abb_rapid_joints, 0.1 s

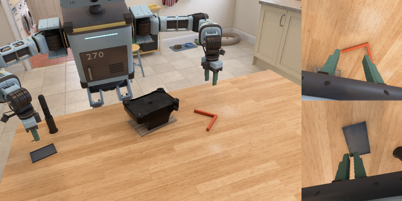R joints 102 68 -98 105 83 -75 113, 450 -391 876, 0 1 -100, -97 -26 0, 11. L joints 95 82 -78 103 -93 87 -59, 418 499 952, 0 1 -100, 98 18 0, 51. Torso joints 454. Base. Camera 1402 -84 1550, -82 21 -53, 29 95 -7
T_ROB_R: MoveAbsJ [102.4,68.2,-98.1,104.8,82.8,-75.2,112.5], vmax, fine, tool0;
T_ROB_R: g_MoveTo 10.6;
T_ROB_L: MoveAbsJ [95.2,81.9,-78.0,102.7,-92.9,87.1,-59.2], vmax, fine, tool0;
T_ROB_L: g_MoveTo 51.2;
Set_torso [453.8];
Set_base [0.0,0.0,0.0];

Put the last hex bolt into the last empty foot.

T_ROB_R: MoveAbsJ [102.4,68.2,-98.1,105.0,82.7,-75.3,112.8], vmax, fine, tool0;
T_ROB_R: g_MoveTo 0.0;
T_ROB_L: MoveAbsJ [95.1,82.3,-78.0,102.9,-93.0,86.5,-59.4], vmax, fine, tool0;
Set_base [-0.5,1.5,0.0];
